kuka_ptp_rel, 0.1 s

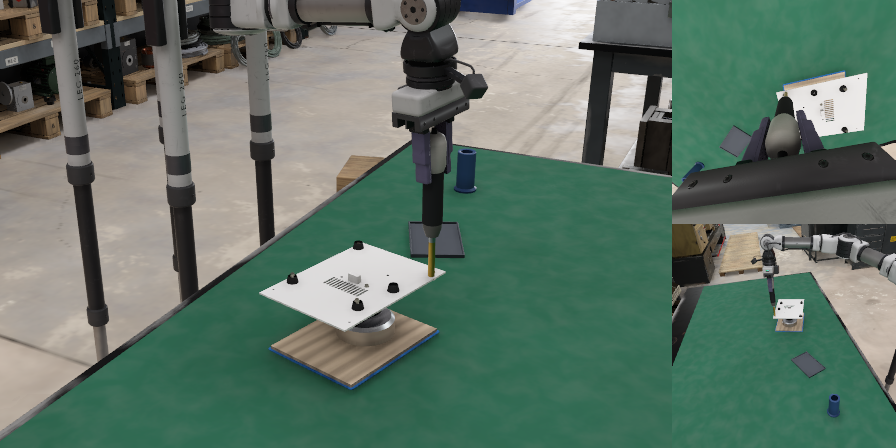R joints 70 99 -89 60 -80 93 6, 756 -401 267, 5 5 -100, -25 -97 -6, 35. Torso joints 677. Base. Camera 1158 -1435 670, -43 81 -40, 88 47 -1

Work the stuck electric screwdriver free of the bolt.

PTP_REL {A1 -0.11, A2 -0.05, A3 -0.04, A4 -0.19, A5 -0.02, A6 0.00, A7 -0.08}
GRIP(24.0)
